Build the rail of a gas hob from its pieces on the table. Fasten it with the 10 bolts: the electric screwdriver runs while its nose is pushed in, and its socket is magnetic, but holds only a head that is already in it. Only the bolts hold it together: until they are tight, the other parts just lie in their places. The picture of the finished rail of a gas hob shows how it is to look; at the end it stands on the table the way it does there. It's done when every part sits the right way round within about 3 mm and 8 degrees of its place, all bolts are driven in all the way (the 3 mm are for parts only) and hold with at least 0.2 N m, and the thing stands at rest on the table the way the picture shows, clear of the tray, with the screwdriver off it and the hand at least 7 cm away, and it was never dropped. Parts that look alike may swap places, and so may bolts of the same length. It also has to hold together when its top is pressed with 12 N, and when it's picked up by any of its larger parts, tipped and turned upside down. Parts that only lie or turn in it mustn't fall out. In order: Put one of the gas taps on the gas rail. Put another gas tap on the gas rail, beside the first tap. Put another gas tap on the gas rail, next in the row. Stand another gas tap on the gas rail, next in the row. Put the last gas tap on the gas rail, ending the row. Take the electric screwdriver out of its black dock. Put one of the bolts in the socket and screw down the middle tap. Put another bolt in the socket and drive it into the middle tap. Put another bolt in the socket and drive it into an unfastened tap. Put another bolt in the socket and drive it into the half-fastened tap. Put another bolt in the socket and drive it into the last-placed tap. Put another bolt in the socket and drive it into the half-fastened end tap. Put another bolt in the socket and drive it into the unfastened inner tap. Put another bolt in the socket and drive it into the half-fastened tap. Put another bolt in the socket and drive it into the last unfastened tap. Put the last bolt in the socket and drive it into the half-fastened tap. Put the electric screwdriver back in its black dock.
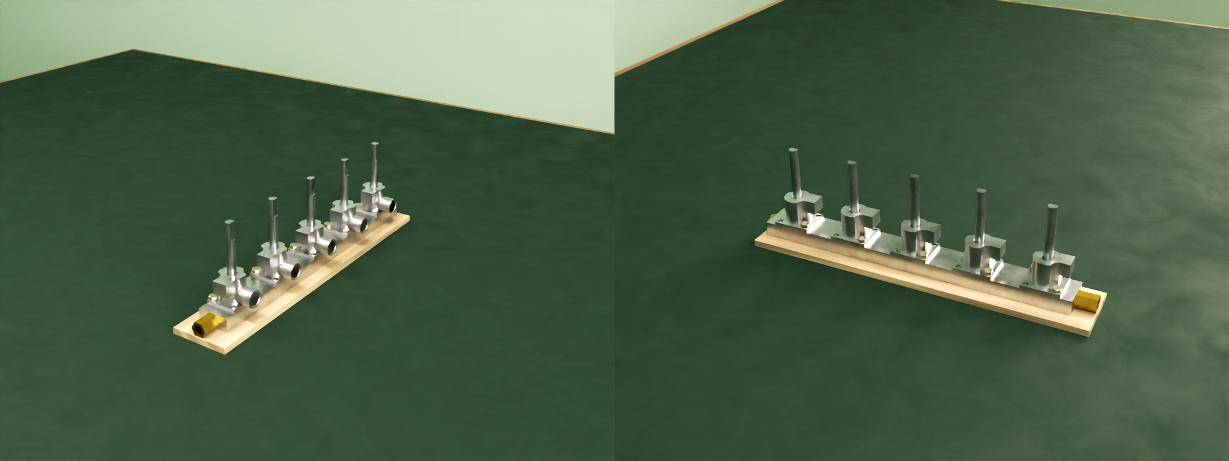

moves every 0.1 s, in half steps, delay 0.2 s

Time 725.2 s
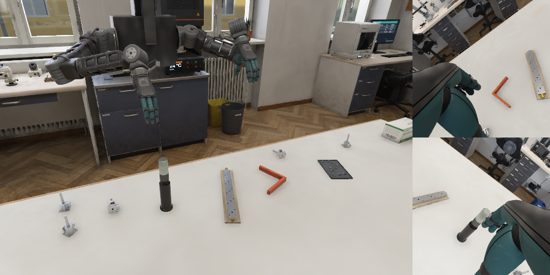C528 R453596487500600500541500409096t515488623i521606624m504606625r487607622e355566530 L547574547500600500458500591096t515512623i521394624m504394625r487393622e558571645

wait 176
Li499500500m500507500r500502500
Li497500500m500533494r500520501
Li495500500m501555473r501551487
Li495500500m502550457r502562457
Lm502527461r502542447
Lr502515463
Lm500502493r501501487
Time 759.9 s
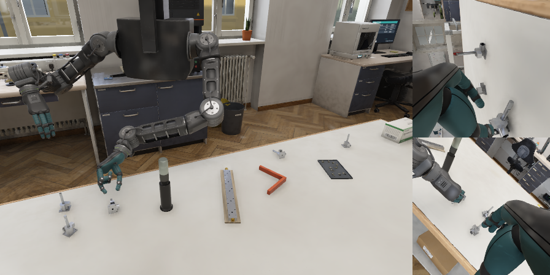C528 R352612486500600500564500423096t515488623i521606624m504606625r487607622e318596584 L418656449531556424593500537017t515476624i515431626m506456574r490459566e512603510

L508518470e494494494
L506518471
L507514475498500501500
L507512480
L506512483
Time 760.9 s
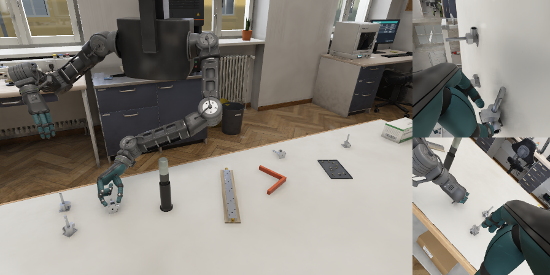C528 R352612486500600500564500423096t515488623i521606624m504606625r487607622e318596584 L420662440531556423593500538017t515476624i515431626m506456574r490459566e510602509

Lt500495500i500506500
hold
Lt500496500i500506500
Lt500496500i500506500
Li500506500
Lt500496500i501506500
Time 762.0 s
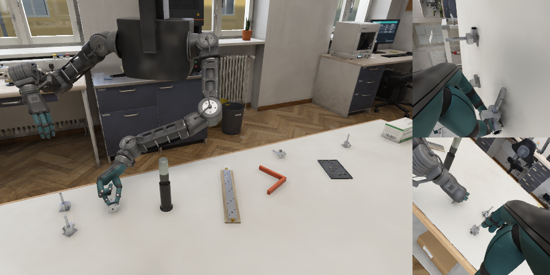C528 R352612486500600500564500423096t515488623i521606624m504606625r487607622e318596584 L421662439531556423593500538004t515469624i516444626m506456574r490459566e510602509

Lm500500497r500500497
L500498500i503516493m500500497r500500497
L500492500i503517493m500500497
L500478500m500500497r500500497
L499462498m500500497
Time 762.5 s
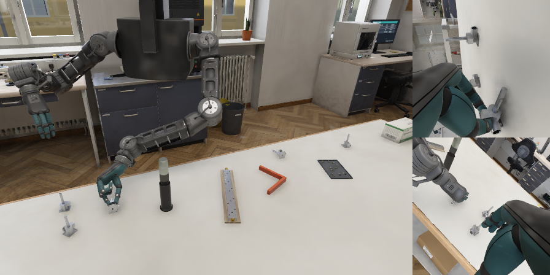C528 R352612486500600500564500423096t515488623i521606624m504606625r487607622e318596584 L421661440531556423593500538003t515468624i518444626m506456569r490459561e510602509

L499458498m500500497r500499497
L500464500m500500497r500499497e508484486
L500476500t503483494m500500497
L500490500m500499498r500499498
Lt504483494
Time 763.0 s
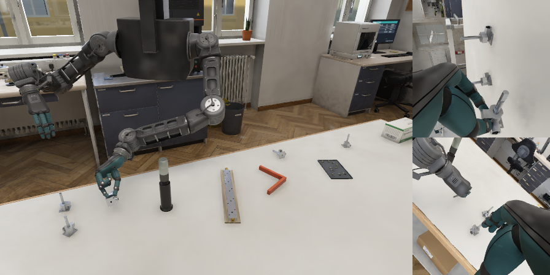C528 R352612485500600500564500423096t515488623i521606624m504606625r487607622e318596584 L420652439531556423593500537002t515467624i519444626m506456564r490458557e513599507

Li500517493m500499499r500499499
hold
hold
Li503516494
hold
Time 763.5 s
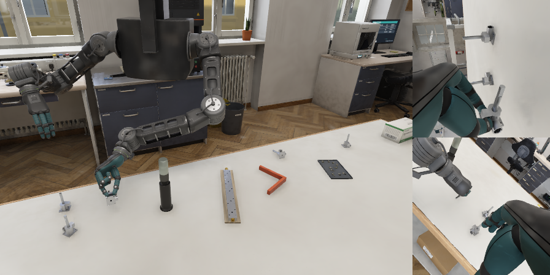C528 R352612486500600500564500423096t515488623i521606624m504606625r487607622e318596584 L421652439531556423593500538003t517467624i516444626m506455563r490457556e513599507

L500498500i503517493
Lt501484495
hold
hold
hold
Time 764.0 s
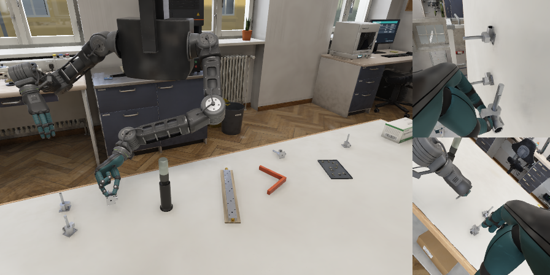C528 R352612486500600500564500423096t515488623i521606624m504606625r487607622e318596584 L420652439531556423593500538003t517468624i516444626m506455563r490457556e513599507

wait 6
Lt500483494
hold
hold
hold
hold
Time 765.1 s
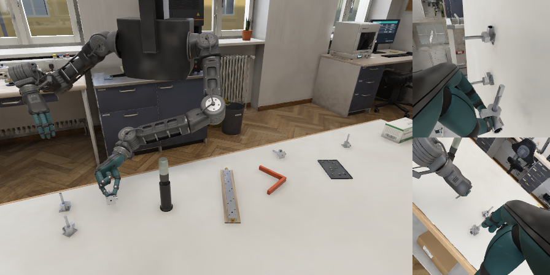C528 R352612486500600500564500423096t515488623i521606624m504606625r487607622e318596584 L421652439531556423593500538003t516467624i516444626m506455563r490457556e513599507

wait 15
L499498498
L498488489501496506500
L498474476503492512500
L496454461504488523500
L495436447507484533500
L497428442509480539500t500484495
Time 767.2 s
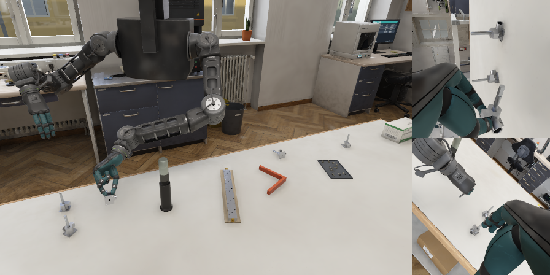C528 R352612486500600500564500423096t515488623i521606624m504606625r487607622e318596584 L420647435530560426590508543003t516467624i516444626m506455563r490457556e513598506

L499428443508476542500
L506434446507474544500e496492493
L512438449508472546500
L519442452510470545500
L523448456510470545500t502483494
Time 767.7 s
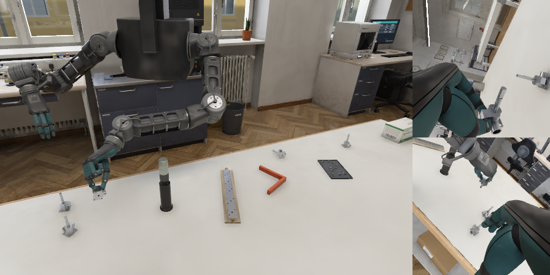C528 R352612486500600500564500423096t515488623i521606624m504606625r487607622e318596584 L420629420518576437569536563003t515468624i516444625m506455563r490457556e512596504

L531456457507468544500
L539462459506468543500
L544468461506468543500
L550474462506466543500t502483495e506506506
L556482465505464541500
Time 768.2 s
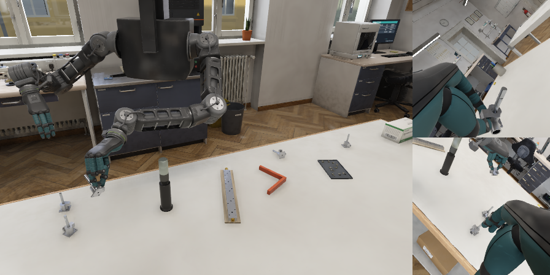C528 R352612486500600500564500423096t515488623i521606624m504606625r487607622e318596584 L428618409501584446529551581003t515467624i516444625m506455563r490457556e511598506

L563488466504464539500
L572496468506462538500
L579500473506462538500
L586510480503460537500e518518520
L591518489501460534500
